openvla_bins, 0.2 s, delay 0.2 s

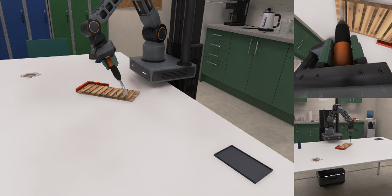R -166 -159 1053, 42 78 46, -90 33 27, 33. Base. Camera 469, 3 -91 -41

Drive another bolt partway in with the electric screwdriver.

130 121 125 129 129 133 0 128 128 128
